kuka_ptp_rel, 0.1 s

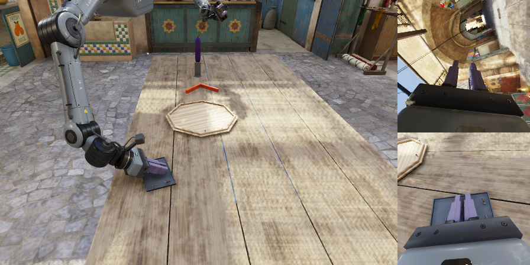R joints -7 73 -64 56 37 46 -104, 314 -620 27, 70 44 -56, 53 -85 0, 10. L joints 81 76 -120 117 33 43 130, 426 166 411, 20 -96 21, 61 -5 -79, 27. Torso joints 479. Base. Camera 537 -1257 595, -13 83 -54, 99 16 1

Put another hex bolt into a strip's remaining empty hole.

R: PTP_REL {A1 0.03, A2 -0.26, A3 0.02, A4 -0.31, A5 -0.02, A6 0.13, A7 -0.06}
